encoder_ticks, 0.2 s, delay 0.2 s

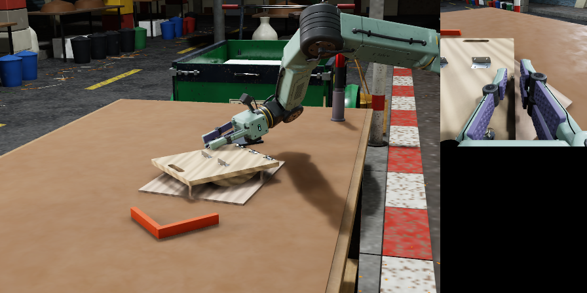R joints -30 106 127 110 144 101 -137, 822 72 55, 66 70 -26, 73 -68 0, 18. Torso joints 610. Base. Camera 386 1511 483, 27 -92 -28, -96 -27 -2
1701,3257,3495,3301,3689,3200,490,18,610,0,0,2048

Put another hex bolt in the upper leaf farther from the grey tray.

1700,3258,3494,3305,3688,3202,489,18,610,0,0,2048
